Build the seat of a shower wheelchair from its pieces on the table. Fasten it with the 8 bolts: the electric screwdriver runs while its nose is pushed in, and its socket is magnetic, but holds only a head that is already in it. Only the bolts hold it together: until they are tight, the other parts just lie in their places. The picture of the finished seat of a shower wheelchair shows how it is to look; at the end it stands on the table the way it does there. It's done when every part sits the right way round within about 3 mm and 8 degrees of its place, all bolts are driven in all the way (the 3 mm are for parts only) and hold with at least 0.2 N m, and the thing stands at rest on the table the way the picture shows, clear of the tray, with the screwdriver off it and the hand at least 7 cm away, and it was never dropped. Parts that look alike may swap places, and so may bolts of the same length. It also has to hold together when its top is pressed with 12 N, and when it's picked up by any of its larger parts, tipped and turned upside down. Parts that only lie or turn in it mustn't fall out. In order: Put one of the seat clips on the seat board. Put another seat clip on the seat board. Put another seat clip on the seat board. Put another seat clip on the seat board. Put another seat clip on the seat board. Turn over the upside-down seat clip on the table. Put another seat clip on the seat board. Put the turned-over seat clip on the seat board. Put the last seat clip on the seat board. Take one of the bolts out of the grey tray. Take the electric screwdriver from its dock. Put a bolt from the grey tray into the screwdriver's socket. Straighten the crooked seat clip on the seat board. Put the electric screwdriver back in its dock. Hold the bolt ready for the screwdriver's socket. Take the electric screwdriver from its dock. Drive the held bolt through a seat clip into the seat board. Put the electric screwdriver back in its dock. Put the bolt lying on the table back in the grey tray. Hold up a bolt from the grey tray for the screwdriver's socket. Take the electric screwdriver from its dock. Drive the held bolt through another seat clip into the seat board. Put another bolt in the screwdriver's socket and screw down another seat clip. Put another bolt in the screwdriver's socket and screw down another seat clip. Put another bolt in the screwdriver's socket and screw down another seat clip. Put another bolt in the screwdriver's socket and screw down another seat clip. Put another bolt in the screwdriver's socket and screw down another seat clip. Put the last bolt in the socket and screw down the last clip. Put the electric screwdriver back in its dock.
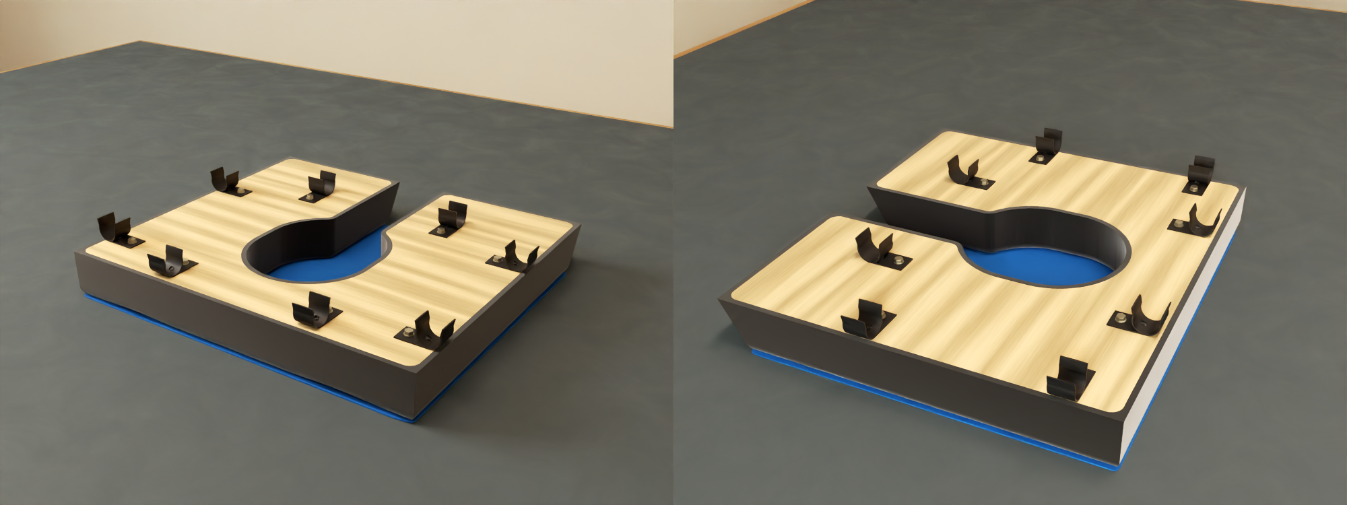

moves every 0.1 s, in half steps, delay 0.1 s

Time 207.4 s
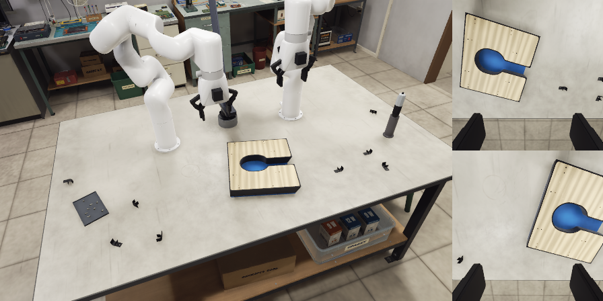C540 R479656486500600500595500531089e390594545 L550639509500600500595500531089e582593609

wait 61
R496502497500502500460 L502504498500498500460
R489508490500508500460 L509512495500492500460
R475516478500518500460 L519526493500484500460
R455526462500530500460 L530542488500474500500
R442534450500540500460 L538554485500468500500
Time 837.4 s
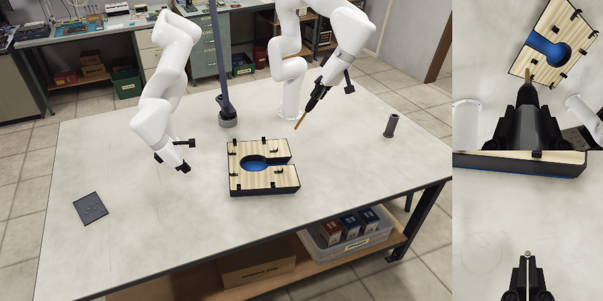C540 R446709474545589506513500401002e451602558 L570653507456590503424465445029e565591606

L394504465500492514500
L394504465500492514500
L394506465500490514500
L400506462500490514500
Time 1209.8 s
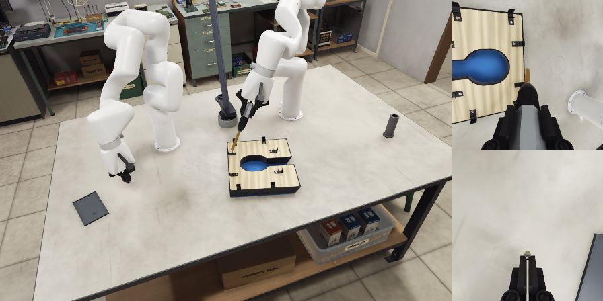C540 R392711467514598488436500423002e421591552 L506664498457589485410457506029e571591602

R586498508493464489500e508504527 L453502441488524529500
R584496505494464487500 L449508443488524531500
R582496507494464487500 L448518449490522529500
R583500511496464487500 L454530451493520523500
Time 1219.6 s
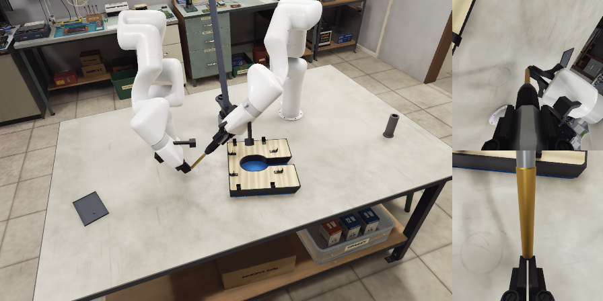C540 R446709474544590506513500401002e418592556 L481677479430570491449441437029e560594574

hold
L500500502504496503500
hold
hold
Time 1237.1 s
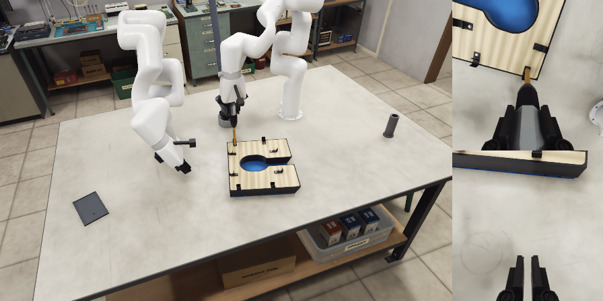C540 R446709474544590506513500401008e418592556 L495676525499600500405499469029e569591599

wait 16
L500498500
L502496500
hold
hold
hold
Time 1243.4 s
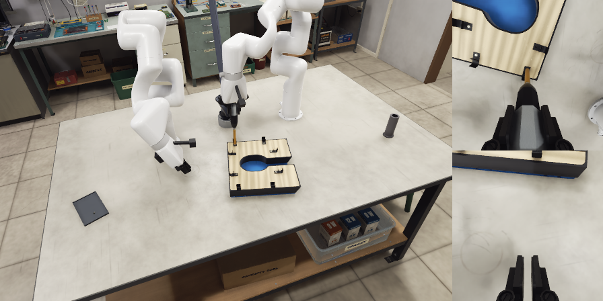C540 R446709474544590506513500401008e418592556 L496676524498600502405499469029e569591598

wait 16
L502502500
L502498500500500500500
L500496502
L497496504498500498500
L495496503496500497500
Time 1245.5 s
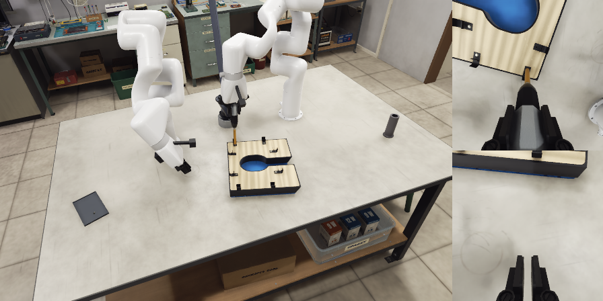C540 R446709474544590506513500401008e418592556 L496676524498600502405499469029e569591599

L498498502
hold
L500502502
hold
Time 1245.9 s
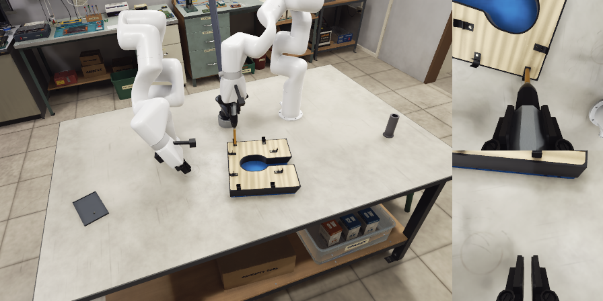C540 R446709474544590506513500401008e418592556 L495676524499600500405499469029e569591599

L500502502
L500502500
hold
hold
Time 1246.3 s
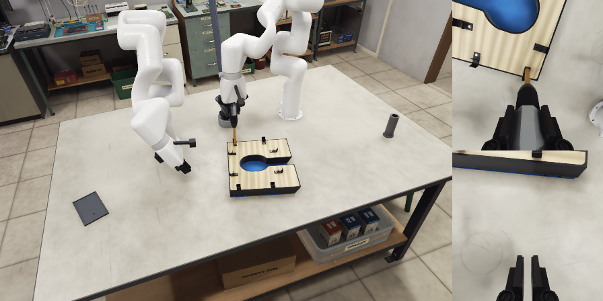C540 R446709474544590506513500401008e418592556 L495677525499600500405499469029e569591599

hold
hold
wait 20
L500500502
L500502502
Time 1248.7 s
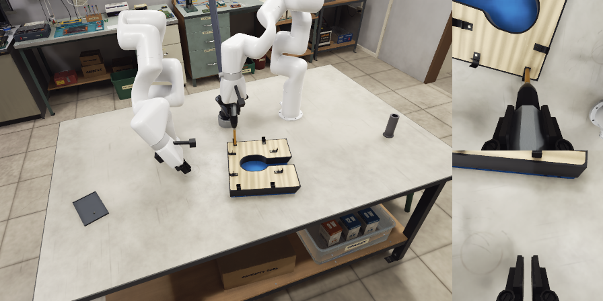C540 R446709474544590506513500401008e418592556 L495677525499600500405499469029e569591599

L500502502
L500502500
hold
L500504500
L500504500
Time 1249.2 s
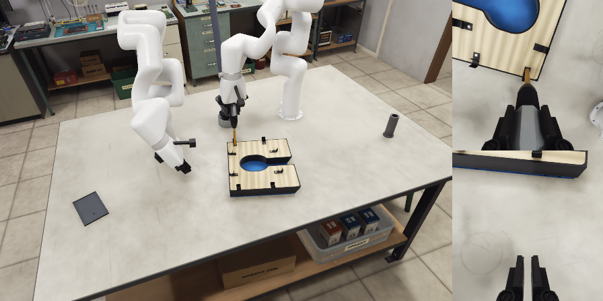C540 R446709474544590506513500401008e418592556 L495677525499600500405499469029e569591599

hold
hold
hold
hold
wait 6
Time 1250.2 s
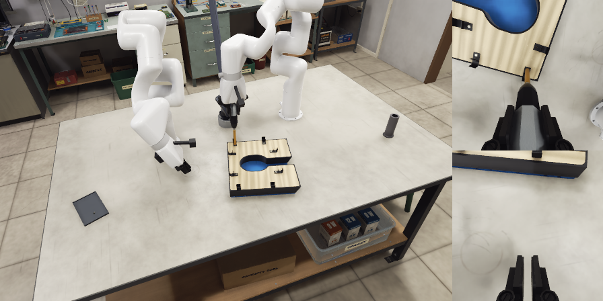C540 R446709474544590506513500401008e418592556 L495677525499600500405499469029e568591599

hold
hold
hold
hold
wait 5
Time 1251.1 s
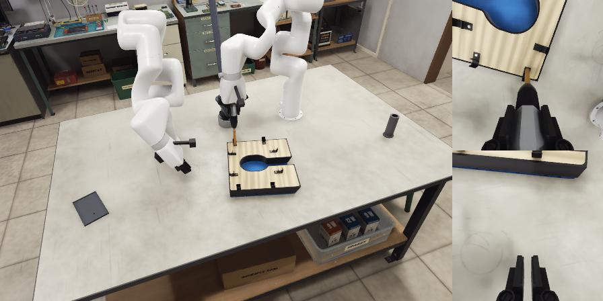C540 R446709474544590506513500401008e418592556 L495677525499600500405499469029e568591599

hold
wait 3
L500500502
L500498502
L500496502
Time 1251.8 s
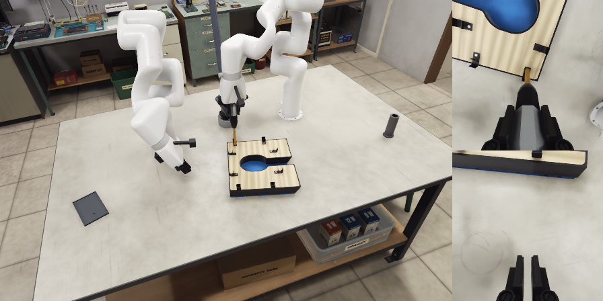C540 R446709474544590506513500401008e418592556 L495677525499600500405499469029e569591599

L500496500502500500500
L500496498504500503500
L501498496
hold
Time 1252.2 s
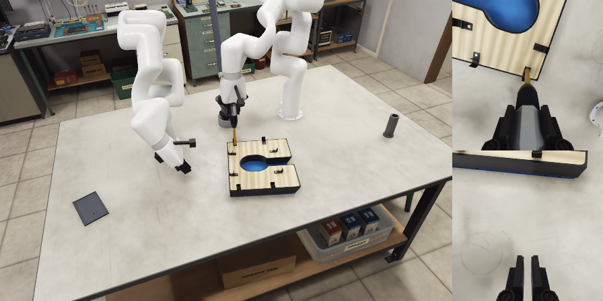C540 R446709474544590506513500401008e418592556 L495677524498600501405499469029e569591599

L500500500
L500502502
L500504502
hold
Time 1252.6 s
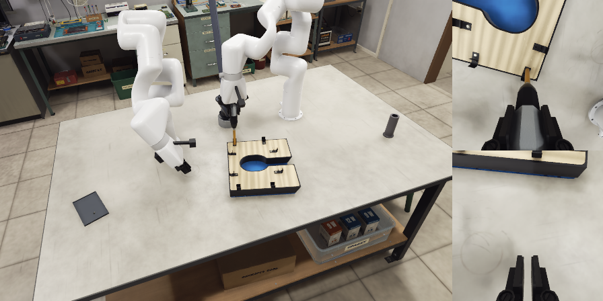C540 R446709474544590506513500401008e418592556 L495677524498600501405498469029e569591599

hold
L502504500
hold
hold
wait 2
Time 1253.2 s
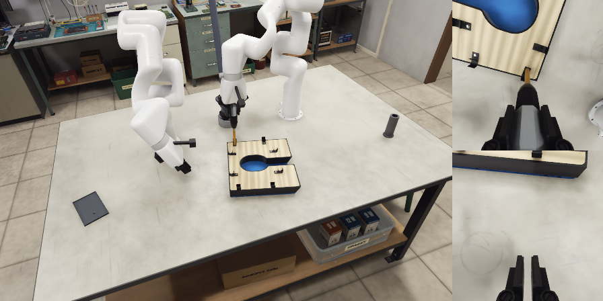C540 R446709474544590506513500401008e418592556 L495677524498600501405498469029e569591599

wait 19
L502500502
L502498500
L502496500
hold
L500496502500500500500
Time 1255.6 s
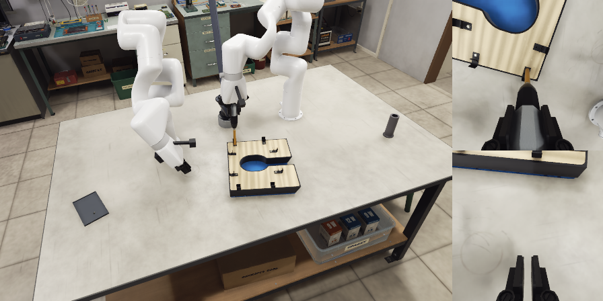C540 R446709474544590506513500401008e418592556 L496677524498600501405499469029e569591599

hold
L500498500
hold
L500500500
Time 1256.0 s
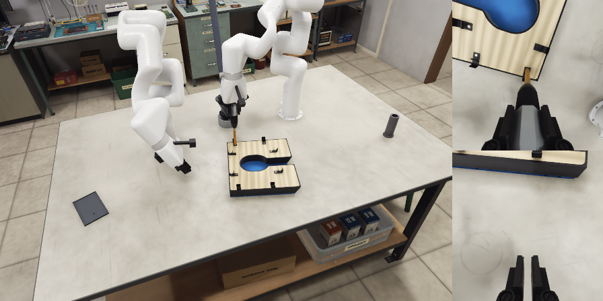C540 R446709474544590506513500401008e418592556 L496677525498600500405498469029e569591599

L500502500
L500504502
hold
hold
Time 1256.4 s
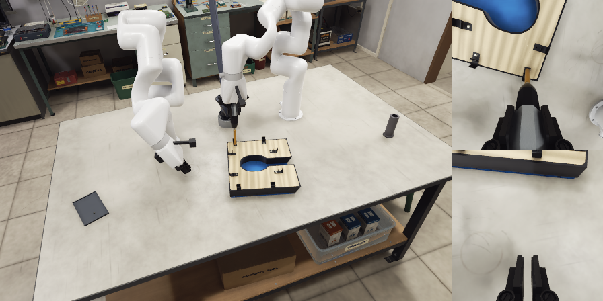C540 R446709474544590506513500401008e418592556 L496677525498600500405498469029e569591599

L500506500
hold
hold
hold
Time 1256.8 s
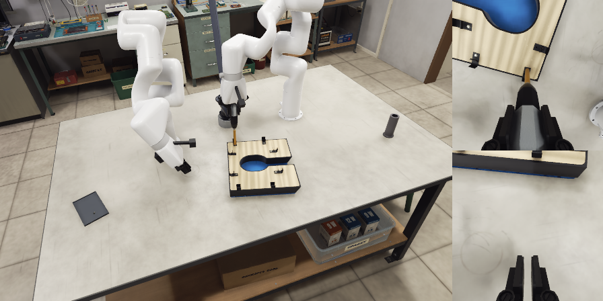C540 R446709474544590506513500401008e418592556 L496677524498600501405499469029e569591599

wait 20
L502502500
L502500500
L502498500
L500496502
L500496500
L498496498502500502500
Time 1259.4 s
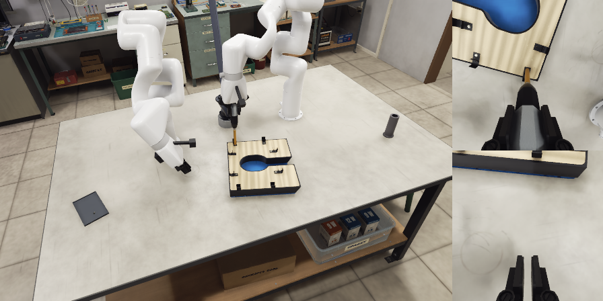C540 R446709474544590506513500401008e418592556 L496677525498600500405498469029e569591599

L499496496
L501498496
L500500498
L502502498
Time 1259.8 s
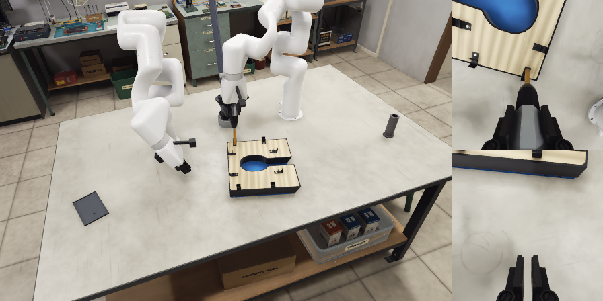C540 R446709474544590506513500401008e418592556 L496677524497600501405498469029e569591599

L502502500
L502502502
L500504502
L500504502
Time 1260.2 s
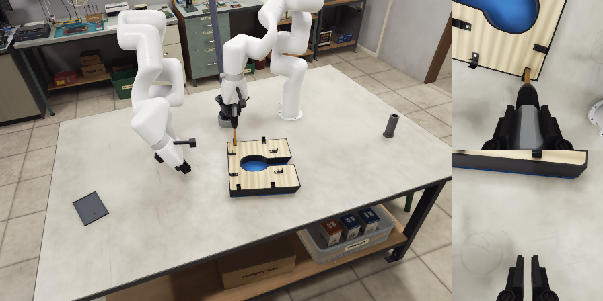C540 R446709474544590506513500401008e418592556 L496677524497600501405498469029e569591599

hold
hold
hold
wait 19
R490502497500506502500 L502506502
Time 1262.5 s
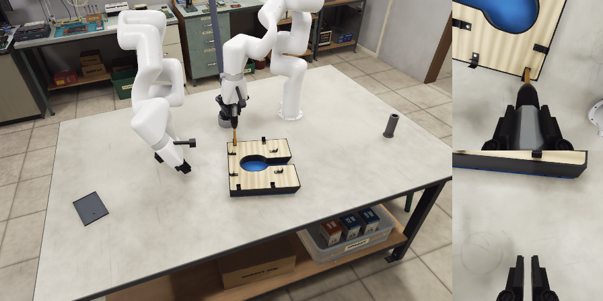C540 R446709474544590506513500401008e418592556 L496677524497600501405498469029e569591599

R475504491499514504500
R452506483501526508500 L500508502
R431506476501536510500 L500508502
R417508473500544514500
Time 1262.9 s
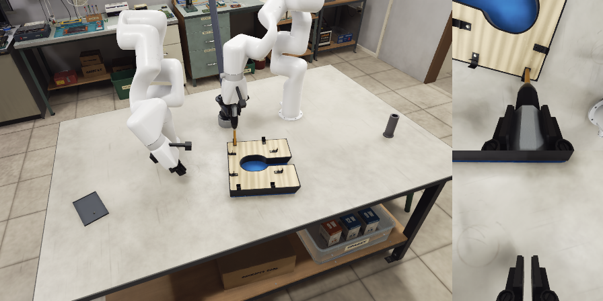C540 R435710470539592498492501400008e419592557 L496678524497600501405498469029e569591599

R413510472502548514500 L502508502
R415510472504548515500
R415508474504548515500
R413504472504548515500
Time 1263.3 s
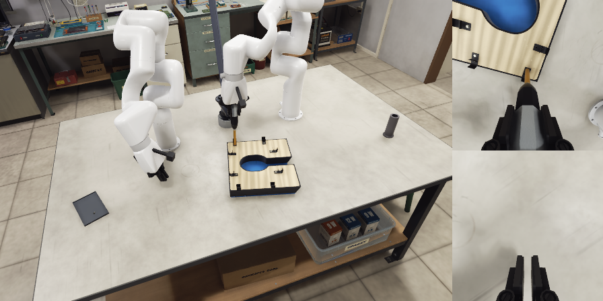C540 R417712465527596489459501409008e420591554 L496678524497600501405497469029e569591599

R411506474506548515500
R411504472508548513500
R411504470508548513500
R408504465508550513500
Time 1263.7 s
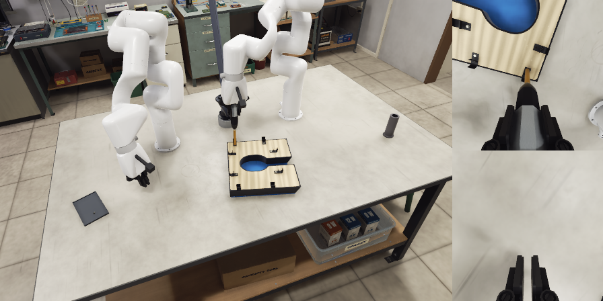C540 R401712460516598487434501425008e418591547 L496678524497600501405497469029e569591599

R414504468511548512500 L502508502
R415504470511548510500
R415504472513548508500
R413506472513548508500
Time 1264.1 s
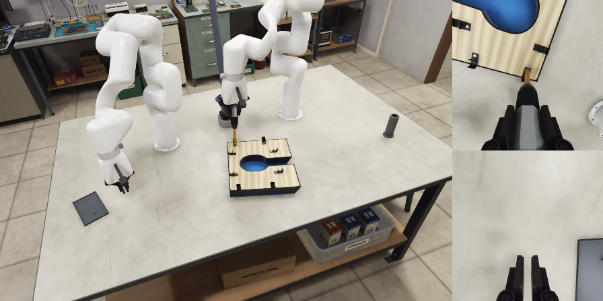C540 R383714454506599492412501452008e412591536 L496678524497600501405497469029e569591599

R415508470513546508500
R413514470513548506500 L500508502
R417518473514548504500
R425526476514544502500
